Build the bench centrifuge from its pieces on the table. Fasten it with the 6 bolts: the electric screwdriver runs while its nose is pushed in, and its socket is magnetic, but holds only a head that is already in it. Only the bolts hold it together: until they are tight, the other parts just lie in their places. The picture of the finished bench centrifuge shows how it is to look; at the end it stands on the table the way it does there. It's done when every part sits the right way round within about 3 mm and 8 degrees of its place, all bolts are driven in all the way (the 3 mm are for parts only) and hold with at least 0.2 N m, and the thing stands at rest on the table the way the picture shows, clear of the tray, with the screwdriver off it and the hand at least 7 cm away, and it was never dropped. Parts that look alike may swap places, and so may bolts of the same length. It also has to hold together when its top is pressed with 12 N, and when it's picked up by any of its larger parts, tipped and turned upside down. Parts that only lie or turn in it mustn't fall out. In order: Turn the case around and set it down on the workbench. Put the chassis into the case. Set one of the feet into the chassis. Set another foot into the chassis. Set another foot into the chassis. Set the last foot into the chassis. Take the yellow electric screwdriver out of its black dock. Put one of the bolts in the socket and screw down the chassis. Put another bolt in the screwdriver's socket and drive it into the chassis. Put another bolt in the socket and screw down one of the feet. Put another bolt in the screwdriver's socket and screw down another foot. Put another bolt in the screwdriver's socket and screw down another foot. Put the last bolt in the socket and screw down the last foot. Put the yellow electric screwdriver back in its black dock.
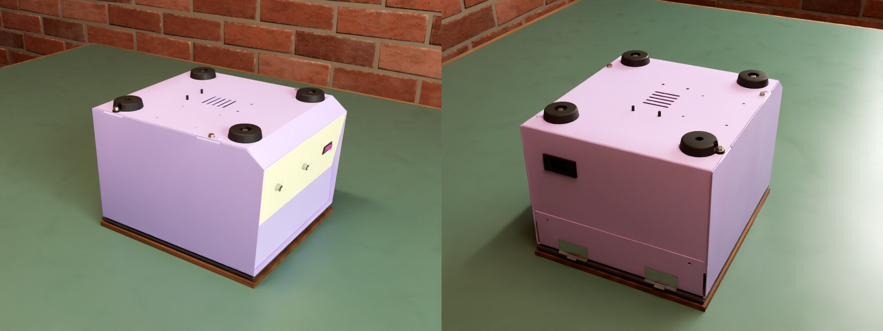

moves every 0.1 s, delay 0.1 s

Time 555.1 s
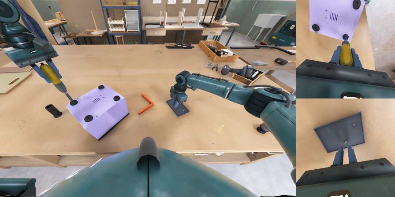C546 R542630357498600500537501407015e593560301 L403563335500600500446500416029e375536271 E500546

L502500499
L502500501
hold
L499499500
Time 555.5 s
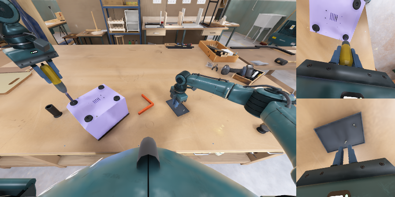C546 R542630357498600500537501407015e593560301 L404563335500600500446500416029e374536271 E500546

L499501500
L499502500
L499504500
L499505500
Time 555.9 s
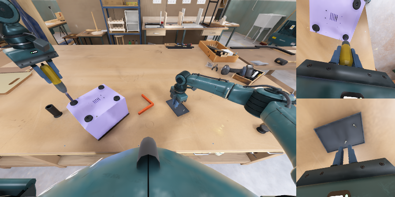C546 R542630357498600500537501407015e593560302 L404563335500600500446500416029e374536271 E500546

L500505500
L501505500
L500504501
L499504501
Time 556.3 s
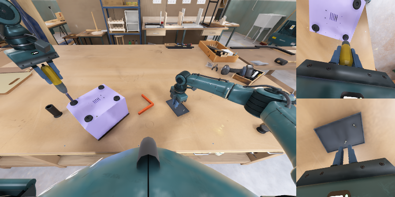C546 R542630357498600500537501407015e593560302 L404564335500600501446500416029e374536271 E500546

L499504500
L500504499
hold
L500504500
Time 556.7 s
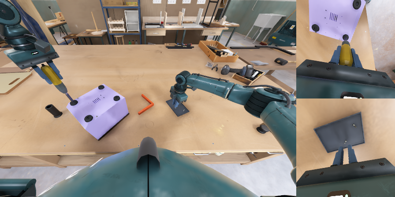C546 R542630357498600500537501407015e593560302 L404564335500600501446501416029e374536271 E500546

L499505501
hold
L499504500
L500504499
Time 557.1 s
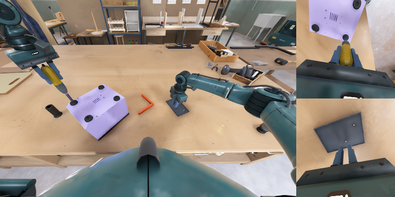C546 R542630357498600500537501407015e593560302 L404564335500600500446500416029e374536271 E500546

hold
hold
hold
hold
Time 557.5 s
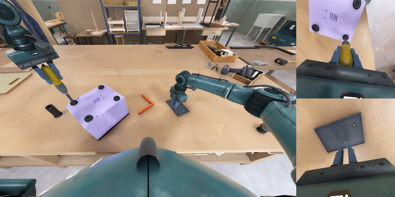C546 R542630357498600500537501407015e593560302 L404564335500600501446501416029e374536271 E500546

hold
L500504500
hold
hold
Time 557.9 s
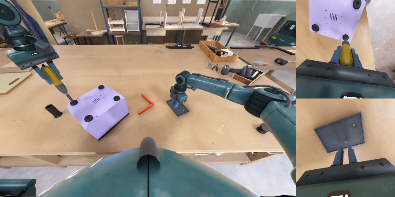C546 R542630357498600500537501407015e593560302 L404564335500600501446501416029e374536271 E500546

L500504500
hold
L500504501
hold
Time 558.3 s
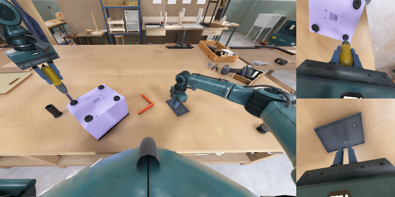C546 R542630357498600500537501407015e593560302 L404564335500600501446500416029e374536271 E500546

hold
L499504500
hold
hold
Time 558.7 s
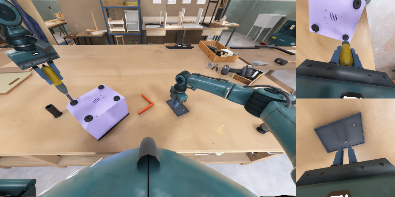C546 R542630357498600500537501407015e593560302 L404564335500600500446500416029e374536271 E500546

L500504500
hold
hold
L500504500
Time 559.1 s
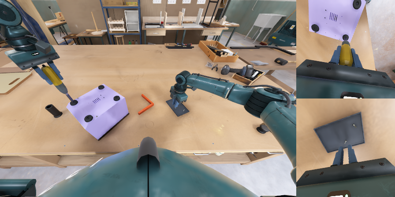C546 R542630357498600500537501407015e593560302 L404564335500600501446500416029e374536271 E500546

hold
L500504500
hold
L500505500
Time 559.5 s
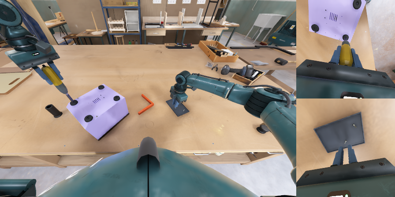C546 R542630357498600500537501407015e593560302 L404564335500600501446500416029e374537271 E500546

hold
hold
L499504500
hold
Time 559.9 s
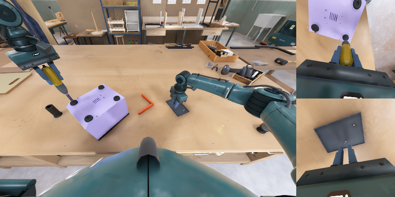C546 R542630357498600500537501407015e593560302 L404565335500600501446500416029e374537271 E500546

hold
hold
hold
hold
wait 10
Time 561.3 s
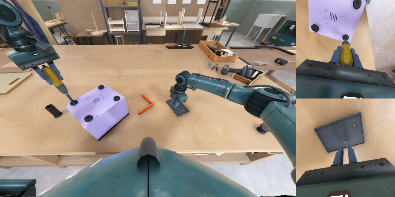C546 R542630357498600500537501407015e593560302 L404565335500600501446500416029e374537271 E500546

hold
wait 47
R500502500500504500500
R501504500500508500500
R502506501500513500500
